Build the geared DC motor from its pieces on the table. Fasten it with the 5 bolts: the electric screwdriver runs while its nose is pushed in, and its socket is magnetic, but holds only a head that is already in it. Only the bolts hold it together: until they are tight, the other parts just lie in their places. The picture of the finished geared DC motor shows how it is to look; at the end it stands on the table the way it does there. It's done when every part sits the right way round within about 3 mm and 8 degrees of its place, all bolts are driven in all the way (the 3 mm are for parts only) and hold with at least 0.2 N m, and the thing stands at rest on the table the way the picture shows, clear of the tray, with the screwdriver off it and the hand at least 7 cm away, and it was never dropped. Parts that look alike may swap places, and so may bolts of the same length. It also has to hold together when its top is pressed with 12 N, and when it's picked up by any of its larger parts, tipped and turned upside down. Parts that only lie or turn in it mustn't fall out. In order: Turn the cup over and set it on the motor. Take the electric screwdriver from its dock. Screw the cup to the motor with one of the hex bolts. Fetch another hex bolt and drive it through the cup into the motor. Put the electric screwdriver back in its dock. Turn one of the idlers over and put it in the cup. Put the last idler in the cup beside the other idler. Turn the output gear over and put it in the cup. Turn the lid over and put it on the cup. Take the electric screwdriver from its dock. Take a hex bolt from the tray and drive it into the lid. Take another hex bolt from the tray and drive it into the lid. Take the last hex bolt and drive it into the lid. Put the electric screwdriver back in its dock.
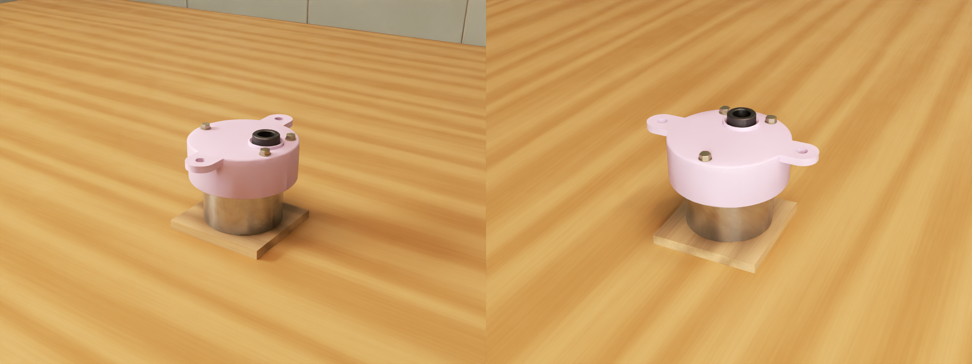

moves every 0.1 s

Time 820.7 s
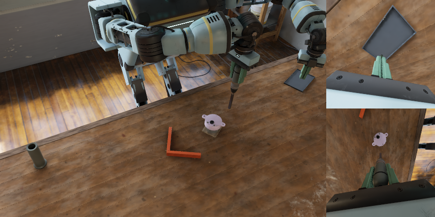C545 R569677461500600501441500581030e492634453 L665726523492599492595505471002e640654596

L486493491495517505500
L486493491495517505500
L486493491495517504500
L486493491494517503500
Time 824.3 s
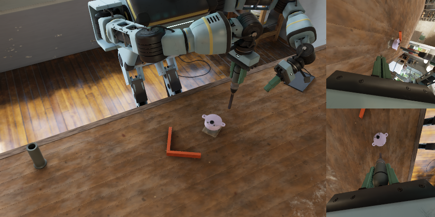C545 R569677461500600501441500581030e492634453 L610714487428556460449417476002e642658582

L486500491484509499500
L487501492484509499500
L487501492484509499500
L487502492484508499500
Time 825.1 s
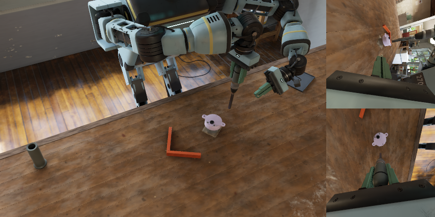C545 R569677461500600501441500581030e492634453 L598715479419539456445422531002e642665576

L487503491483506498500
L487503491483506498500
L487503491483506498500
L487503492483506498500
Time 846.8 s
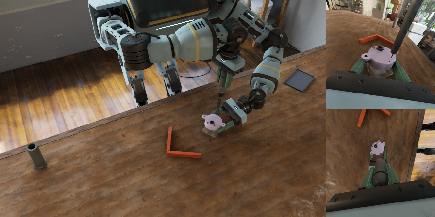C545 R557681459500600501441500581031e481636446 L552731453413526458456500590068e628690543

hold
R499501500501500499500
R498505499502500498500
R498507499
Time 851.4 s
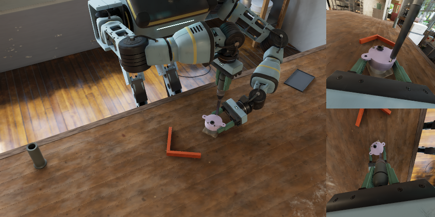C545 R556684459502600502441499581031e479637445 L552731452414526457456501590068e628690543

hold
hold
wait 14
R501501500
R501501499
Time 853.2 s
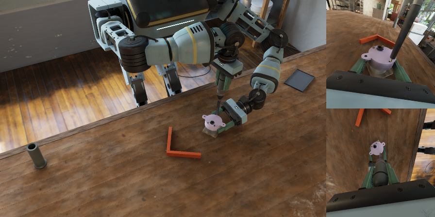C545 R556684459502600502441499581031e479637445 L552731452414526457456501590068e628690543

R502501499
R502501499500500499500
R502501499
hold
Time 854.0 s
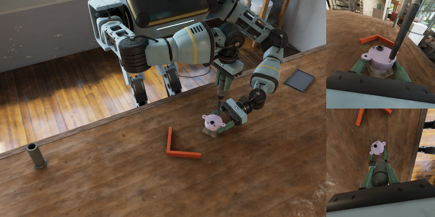C545 R557684459503600502441500581031e479638445 L552731452414526457456501590068e628690543

hold
hold
hold
hold
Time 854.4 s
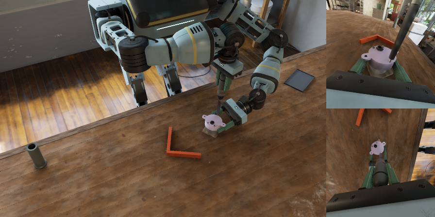C545 R557684459503600502441500581031e479638445 L552731453414526457456501590068e628690543

hold
hold
hold
hold
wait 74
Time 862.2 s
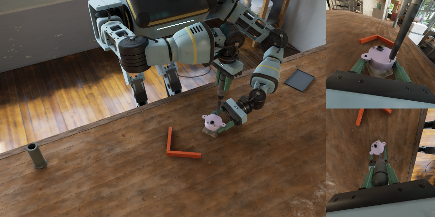C545 R557684459503600502441500581031e479638445 L552731453414526457456501590068e628690543

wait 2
R499501501
R498501502
hold
R498501501
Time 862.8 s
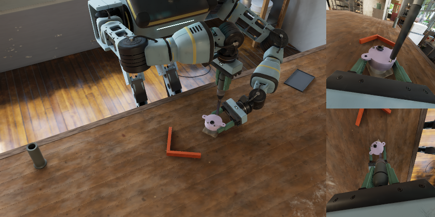C545 R556684459503600502441500581031e479638445 L552731453413526457456501590068e628690543

hold
hold
R500502499
R501502499
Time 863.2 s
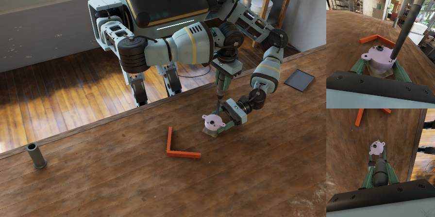C545 R556684459503600503441500581031e479638445 L552731453413526457456501590068e628690543

R501502499
R501502499
hold
hold
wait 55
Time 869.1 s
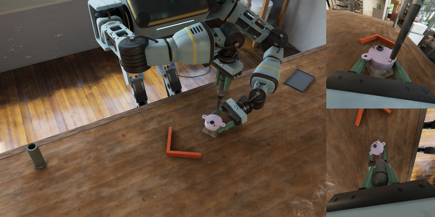C545 R556684459503600503441499581031e479638445 L552731453413526457456500590068e628690543

hold
hold
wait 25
R500501499
R500501498
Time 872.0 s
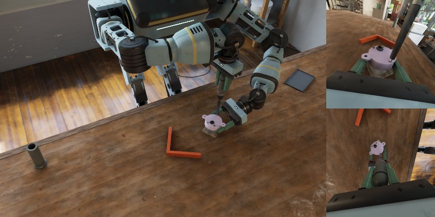C545 R556684459503600503441499581031e479638445 L552731453413526457456500590068e628690543

R500501498
R500501498
R500500498
hold
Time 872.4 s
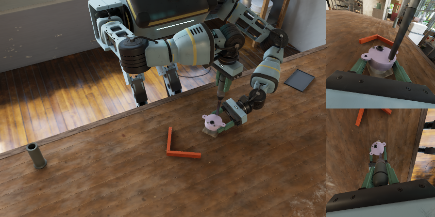C545 R556684458502600503441499581031e479638445 L552731453413526457456500590068e628690543

R500499500
R500499501
R500500502
hold
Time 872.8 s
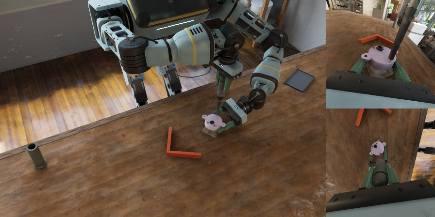C545 R556684458503600503441499581031e479638445 L552731453413526457456500590068e628690543

hold
R500499501
hold
hold
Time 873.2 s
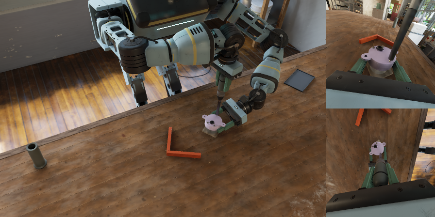C545 R556684459503600502441500581031e479638445 L552731453413526457456500590068e628690543

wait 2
R500501500
R499503501
R499504501
R499504501
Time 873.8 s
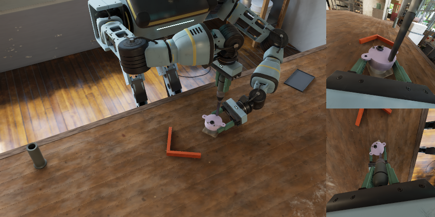C545 R556685459503600502441500581031e479639444 L552731453413526457456500590068e628690543

R500505500
R500506500
R500506501
hold
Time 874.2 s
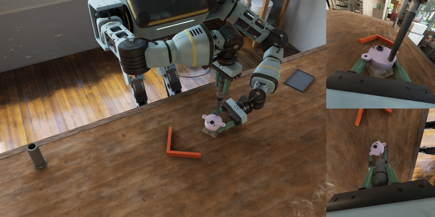C545 R556686459503600502441500581031e479639444 L552731453413526457456500590068e628690543

hold
hold
R500505500
hold
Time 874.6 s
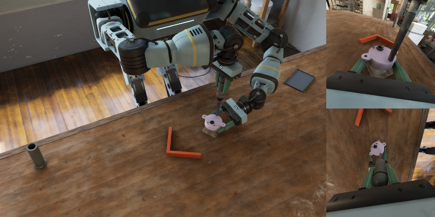C545 R556686459503600502441500581031e479639444 L552731453413526457456501590068e628690543

hold
hold
hold
hold
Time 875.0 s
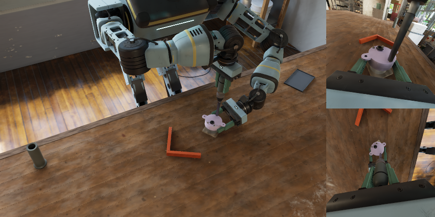C545 R556686459503600502441500581031e479639444 L552731453413526457456500590068e628690543

hold
hold
hold
hold
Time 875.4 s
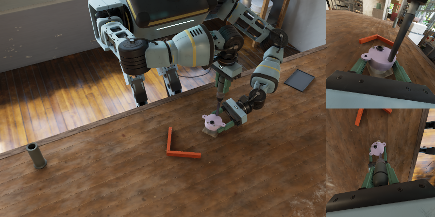C545 R556686459503600502441500581031e479639444 L552731453413526457456500590068e628690543

R499505501
hold
hold
hold
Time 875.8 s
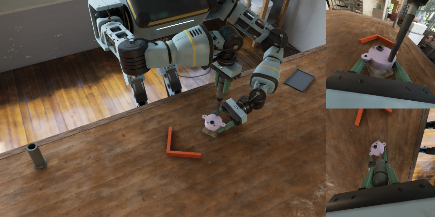C545 R556687459503600502441500581031e479639444 L552731453413526457456500590068e628690543

hold
R500505500
hold
hold
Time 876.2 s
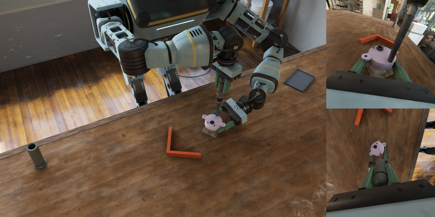C545 R556687459503600502441500581031e479640444 L552731453413526457456500590068e628690543

hold
hold
hold
hold
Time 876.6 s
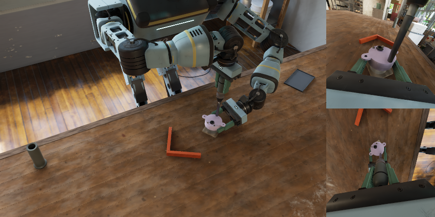C545 R556687459503600502441500581031e479640444 L552731453413526457456500590068e628690543

hold
hold
hold
hold
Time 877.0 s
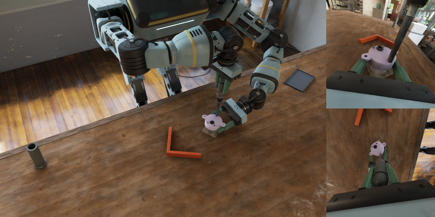C545 R556687459503600502441500581031e479640444 L552731453413526457456500590068e628690543

hold
R499505501
hold
hold
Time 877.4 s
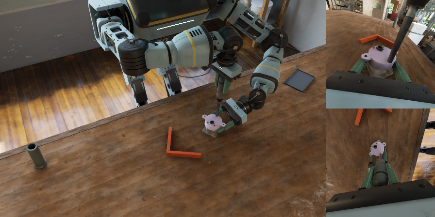C545 R556687459503600502440501580031e479640444 L552731453413526457456500590068e628690543

R500504500
hold
hold
hold
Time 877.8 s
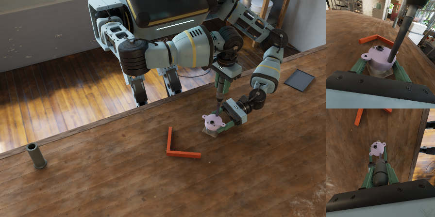C545 R556687459503600502441500581031e479640444 L552731453413526457456500590068e628690543

hold
hold
hold
hold
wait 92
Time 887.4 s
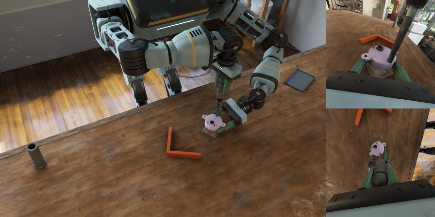C545 R556687459503600502441500581031e479640444 L552731453413526457456500590068e628690543

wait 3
R499501500
R499495500 L500499500
R499487500
R498476499e499485503
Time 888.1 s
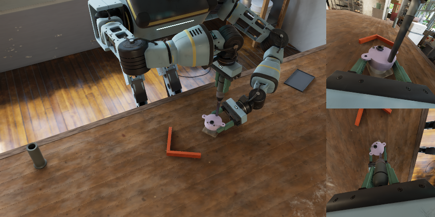C545 R556685459503600503441500581031e479639444 L552731453413526458456500590068e628690543

R487473497
R469483494499500500500
R455493490498500500500 L499500500500500501516
R451495489498500500500e453497489 L499499500
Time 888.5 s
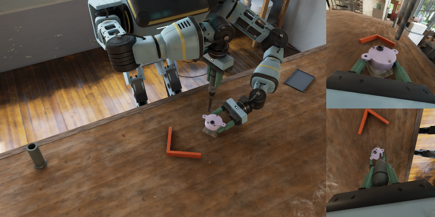C545 R544677456503600501441501581031e468635441 L552730453413526457456500590074e628690543

R451496490498500500500
R452497490
R452496489499500501500 L504500502
R451497488498500501500e452501500 L511500505
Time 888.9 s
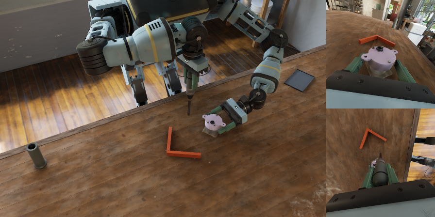C545 R523676451503600498441503581031e447635438 L552730453413526458456500590084e628690544

R452496488498500500500 L522499511
R452496489498500500500 L533497516
R452497490498500501500 L537495519502500497500
R452496490e453504513 L534490519504500492500
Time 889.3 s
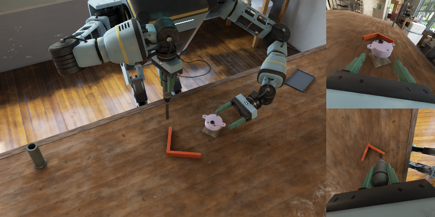C545 R502675446503600495441506581031e426637440 L565729459414528458456500590084e633686552

R451496489498500500500 L527487518506500488500e518463514
R451496489498500500500 L520486516507500485500
R451495489498500500500 L517483513507500483500
R451498489499500501500 L515488515509501483500
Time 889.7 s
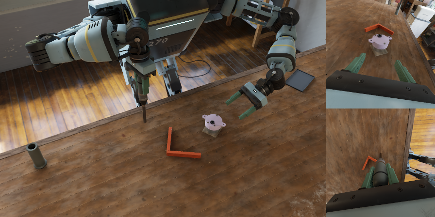C545 R481673441504600492441508580031e405640448 L575723467422549461456500590084e639669557

R452496489498500500500 L516485514508501484500
R452497490498500500500 L516486514508500483500
R451497490498500501500 L517487515508500483500
R452497489498500501500 L517488514508500483500
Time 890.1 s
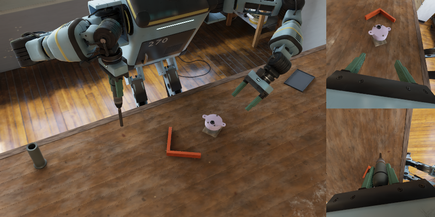C545 R460672436503599490441510580031e388645460 L582717473437571469456501590084e641655560

R452496489498500500500 L517491514509500484500e499472500
R451496489498500500500 L516491515509500484500
R451496489498500500500 L516492515508501483500
R452496489498500500500 L517493515508501483500
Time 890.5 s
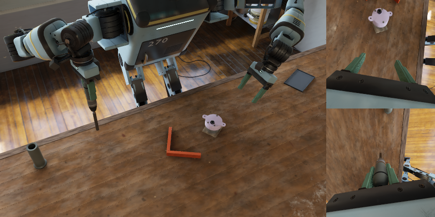C545 R438671431504599487441513579031e376650474 L589713480457588479456500590084e640644560

R452496489497500500500 L518495515508500483500
R453496490 L518495515508500483500
R453496490498501501500e490510521 L518495515509500483500
R453496489498501501500 L517494514509500483500
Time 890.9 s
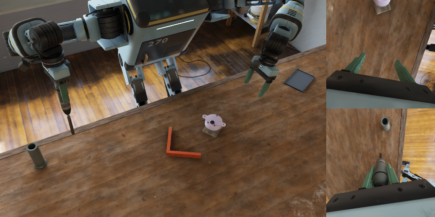C545 R417670426504599484441515579031e370654485 L597711486481598490456500590084e639637559

R453496489498500500500 L516495513508500485500
R453495489497500500500e494506514 L513495511506500488500
R453496490 L509497508504500492500
R453496490498500500500 L504499503502500496500
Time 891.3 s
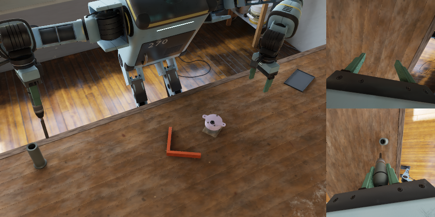C545 R397668421504598481441518579031e368656491 L603709491499600499455500590084e638634558

R462502489499500500500 L501499500
R476511490501500501500
R490517491504500501500
R498519491506500501500
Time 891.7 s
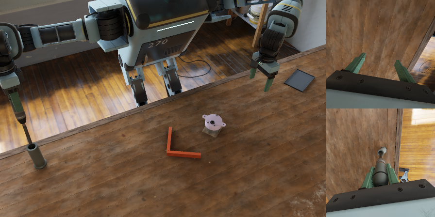C545 R385672417504599483441516579031e367656492 L603709491500600500455500589084e637633557

R501519490507500501500
R502519488508500501500
R502520488508500501500
R503522489508500501500
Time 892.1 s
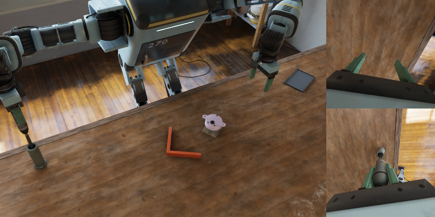C545 R385681412502600495441505580031e370655485 L603709491500600500455500589084e637633557

R502525492506500501500
R501527496503500501500
R499525499
R499520501 L500500501
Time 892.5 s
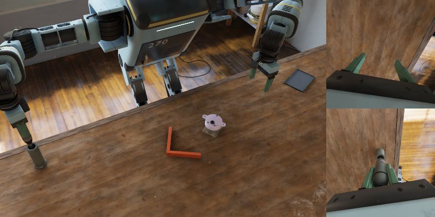C545 R386693410501600501441500580031e371655483 L603709491500600500455500589084e637633557

R500515501
R501511500
R501509500
R500507500
